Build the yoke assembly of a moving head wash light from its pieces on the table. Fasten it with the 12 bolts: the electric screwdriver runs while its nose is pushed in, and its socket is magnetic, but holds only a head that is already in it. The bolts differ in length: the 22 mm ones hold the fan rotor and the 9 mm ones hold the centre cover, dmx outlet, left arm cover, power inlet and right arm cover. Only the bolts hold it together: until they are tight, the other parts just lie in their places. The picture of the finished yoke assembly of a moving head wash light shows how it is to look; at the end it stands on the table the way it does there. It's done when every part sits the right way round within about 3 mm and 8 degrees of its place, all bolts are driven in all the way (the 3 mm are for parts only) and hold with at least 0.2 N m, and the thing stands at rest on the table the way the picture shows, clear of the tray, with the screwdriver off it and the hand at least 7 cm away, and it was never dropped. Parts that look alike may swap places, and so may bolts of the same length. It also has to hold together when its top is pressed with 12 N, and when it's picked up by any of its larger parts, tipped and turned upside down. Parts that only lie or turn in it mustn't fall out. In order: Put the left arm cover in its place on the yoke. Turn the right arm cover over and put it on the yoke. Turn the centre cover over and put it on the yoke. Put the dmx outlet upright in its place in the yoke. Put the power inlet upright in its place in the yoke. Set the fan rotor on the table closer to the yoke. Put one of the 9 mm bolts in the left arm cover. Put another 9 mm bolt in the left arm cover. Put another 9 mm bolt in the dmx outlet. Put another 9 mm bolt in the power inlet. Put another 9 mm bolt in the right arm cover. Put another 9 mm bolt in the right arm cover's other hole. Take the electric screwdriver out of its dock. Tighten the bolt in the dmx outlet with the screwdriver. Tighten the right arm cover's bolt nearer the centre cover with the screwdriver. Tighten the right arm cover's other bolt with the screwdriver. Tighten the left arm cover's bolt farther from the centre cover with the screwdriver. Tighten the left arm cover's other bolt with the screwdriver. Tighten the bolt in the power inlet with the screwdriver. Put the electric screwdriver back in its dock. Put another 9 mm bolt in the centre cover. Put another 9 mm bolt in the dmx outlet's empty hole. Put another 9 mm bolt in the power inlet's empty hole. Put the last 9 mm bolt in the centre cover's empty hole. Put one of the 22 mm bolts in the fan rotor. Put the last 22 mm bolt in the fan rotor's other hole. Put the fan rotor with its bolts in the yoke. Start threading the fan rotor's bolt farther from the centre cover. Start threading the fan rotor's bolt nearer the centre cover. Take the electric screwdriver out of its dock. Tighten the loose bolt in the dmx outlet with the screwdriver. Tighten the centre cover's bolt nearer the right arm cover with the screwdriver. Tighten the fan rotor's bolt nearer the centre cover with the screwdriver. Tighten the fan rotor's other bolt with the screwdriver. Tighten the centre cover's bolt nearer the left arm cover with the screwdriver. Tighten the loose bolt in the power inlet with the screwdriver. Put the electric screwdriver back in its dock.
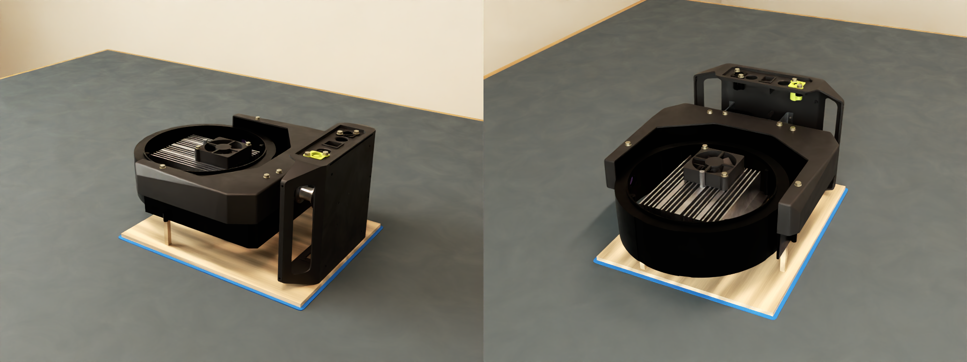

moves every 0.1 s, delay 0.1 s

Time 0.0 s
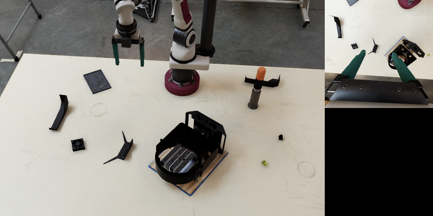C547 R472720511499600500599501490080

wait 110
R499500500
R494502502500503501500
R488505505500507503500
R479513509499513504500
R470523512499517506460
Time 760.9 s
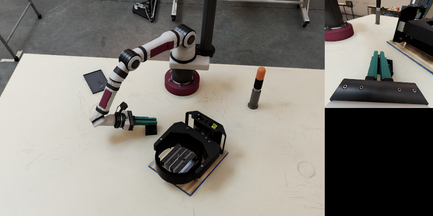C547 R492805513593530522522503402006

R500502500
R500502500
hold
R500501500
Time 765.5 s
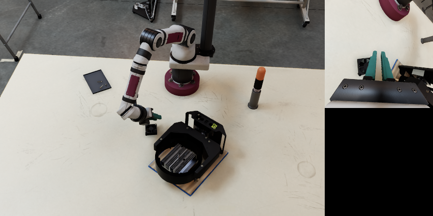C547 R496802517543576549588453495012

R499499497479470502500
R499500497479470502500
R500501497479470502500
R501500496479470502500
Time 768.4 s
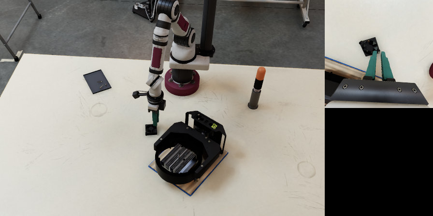C547 R493808516500600500531500595012

hold
R500501500
hold
R500500500499500500488
hold
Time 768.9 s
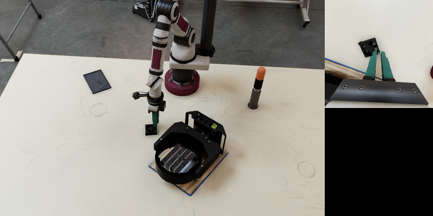C547 R493809516500600500531500595012

hold
hold
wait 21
R500496500
R500492501
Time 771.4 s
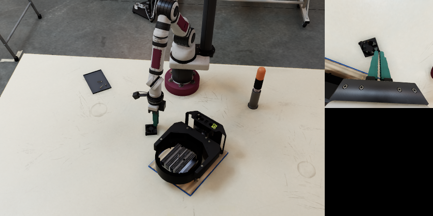C547 R493809516500600499531501595004

R500487501
R500483499501499500500
R506478495501493501500
R513472490500485501500
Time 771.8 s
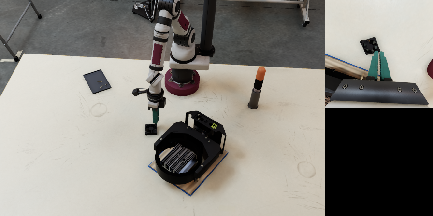C547 R493803516500600499530501595004

R521468485499477501500
R527466481499471501500
R530466479499469501500
R532467478500469501500
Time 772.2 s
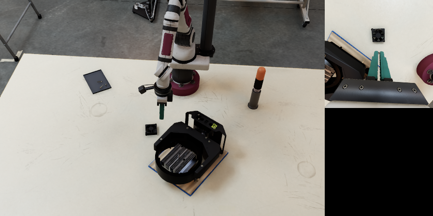C547 R501790510497600498500502600004

R533470477500469500500
R535472476500470499500
R537475476500470499500
R540478476501471499500
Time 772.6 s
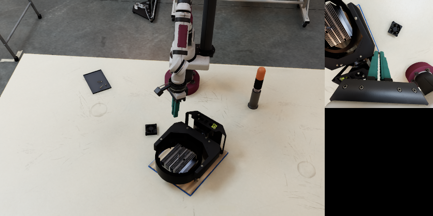C547 R512778502496600497462502592004

R542483477501471498500
R545488479501470497500
R547494483501470497500
R548498487502470498500
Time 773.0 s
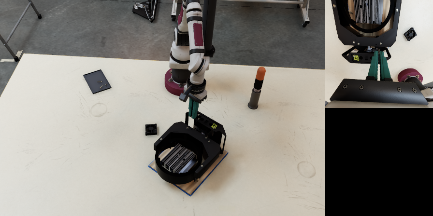C547 R528770492498600497427500568004

R542503492502474498500
R533508497501480498500
R519511499500488499500
R508511500
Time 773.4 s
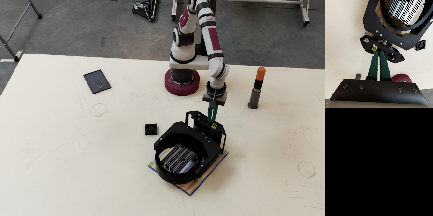C547 R546769487500600501406500534004

R502508500500499499500
hold
hold
hold
